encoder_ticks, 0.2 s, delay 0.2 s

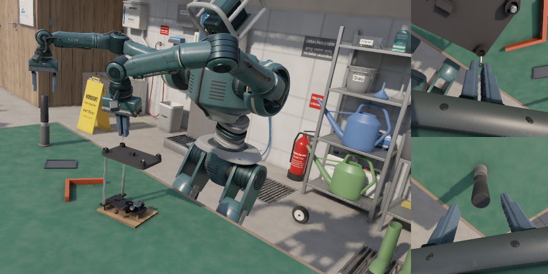R joints -53 107 46 59 -77 88 -79, 418 -636 1016, -1 0 -100, 87 -50 -1, 62. L joints 113 4 -117 80 -47 71 91, 429 -48 1002, -22 -12 -97, 50 -87 0, 6. Torso joints 404. Base. Camera 1056 824 1348, -73 -62 -30, -67 73 13
1444,3266,2567,2714,1174,3053,1149,62,3328,2095,722,2956,1517,2854,3084,6,404,0,0,2048

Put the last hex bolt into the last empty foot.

1444,3266,2567,2713,1174,3053,1149,62,3319,2095,716,2957,1511,2845,3082,0,404,0,0,2048
